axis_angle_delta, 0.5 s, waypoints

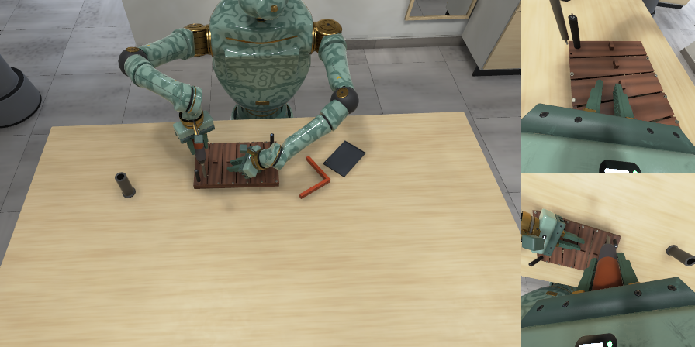R 580 -211 234, 0 0 -100, 50 -87 0, 34. L 523 -119 54, -28 -75 -60, -94 34 1, 20. Base. Camera 1361 -21 1190, -58 0 -82, 2 100 -1

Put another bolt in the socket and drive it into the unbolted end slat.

right position: -0.4 -0.7 -2.1; rotation: -0.51 0.42 0.76 0.4; gripper: 0.0
left position: -0.1 -0.2 -0.5; rotation: -0.40 -0.47 0.79 0.2
base: 0.0 0.0 0.0
